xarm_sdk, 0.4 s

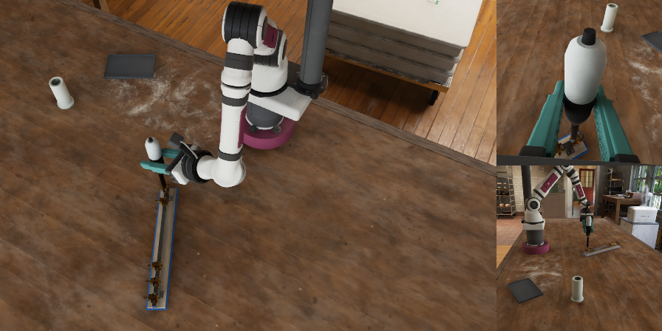R 321 -123 919, -3 -88 -48, -100 3 0, 30. Camera 763 382 1848, -48 -27 -84, -49 87 -1
arm.set_servo_cartesian([320.7, -123.2, 919.3, 180.0, -61.4, -91.9])
arm.set_gripper_position(315)

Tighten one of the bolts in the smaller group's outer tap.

arm.set_servo_cartesian([321.1, -123.8, 918.1, 180.0, -61.5, -91.9])
arm.set_gripper_position(0)
